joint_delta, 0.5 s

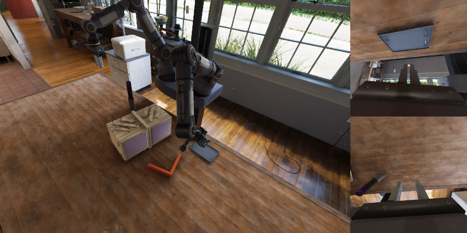R joints 20 18 3 86 -21 71 -11, 452 -400 291, 0 0 -100, 0 -100 0, 36. L joints -9 64 -50 85 -2 74 -41, 353 393 95, -70 17 -70, -29 -96 6, 6. Torso joints 536. Base. Camera 900 605 725, -59 -47 -65, -65 76 5

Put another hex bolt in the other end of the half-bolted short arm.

R500500500499500501500500 L341282497620520473505494 B500500500
